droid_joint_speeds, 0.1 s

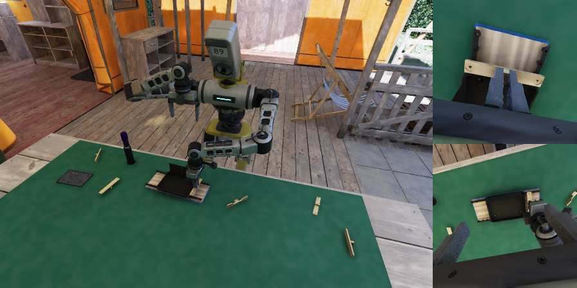R joints 102 38 -62 117 -63 115 -91, 314 -134 353, 0 1 -100, 0 100 1, 110. L joints 77 5 -93 79 -102 82 162, 433 -46 55, 0 -1 -100, 100 -6 0, 7. Torso joints 376. Base. Camera 1148 238 852, -78 -21 -59, -27 96 2

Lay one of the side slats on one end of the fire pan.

[0.00, 0.00, 0.00, 0.00, 0.00, 0.00, 0.00, 0.00, -0.05, 0.01, -0.03, -0.01, -0.04, -0.05, -0.01, 1.00, 0.000, 0.000, 0.000, 0.00]
